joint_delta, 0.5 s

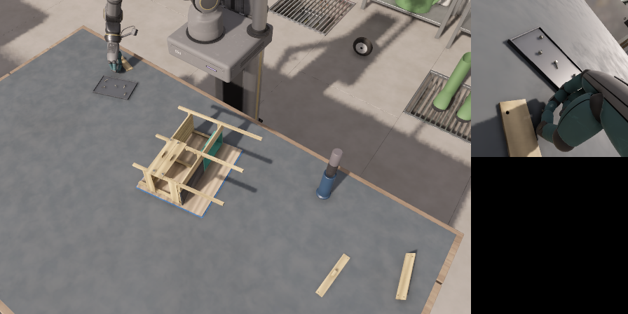R joints 33 63 -38 107 -90 -69 31, 287 -277 0, -3 8 -100, 93 37 0, 0, tips 15 35 90, 16 44 90, 5 37 56. Torso joints 570. Base. Camera 1060 824 1138, -49 -33 -81, -57 82 1

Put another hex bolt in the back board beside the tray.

R500501500500500500500505t500492501i499509501m500500504 B500500500
